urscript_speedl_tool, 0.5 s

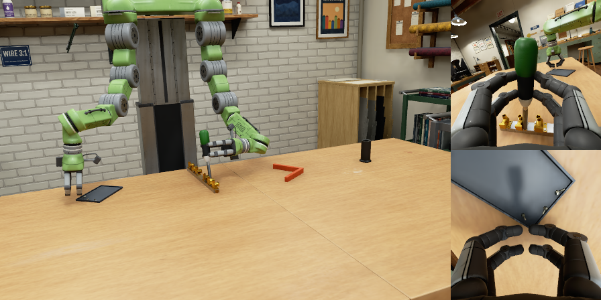R -545 461 1277, -10 99 -4, 32 0 -95, 8, tips 18 -12 130, 18 12 131, -18 12 131, -18 -11 130. L -82 353 1393, -79 -9 -61, -60 28 75, 21, tips 19 18 145, 18 -19 145, -18 -19 145, -18 19 146. Base. Camera 1242, -1 25 97, 100 5 0

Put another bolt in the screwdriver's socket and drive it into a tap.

speedl(in_tool([0.000, 0.000, 0.000, 0.00, 0.00, 0.00]), a=5) # right
rq_move(240) # right
set_thumb([0.000, 0.000, 0.000]) # right
set_index([0.000, 0.000, 0.000]) # right
set_middle([0.000, 0.000, 0.000]) # right
set_ring([0.000, 0.000, 0.000]) # right
speedl(in_tool([0.046, 0.001, 0.005, 0.00, 0.04, 0.11]), a=5) # left
rq_move(242) # left
set_thumb([0.000, 0.000, 0.000]) # left
set_index([0.000, 0.000, 0.000]) # left
set_middle([0.000, 0.000, 0.000]) # left
set_ring([0.000, 0.000, 0.000]) # left
set_base([0.000, 0.000, 0.000])
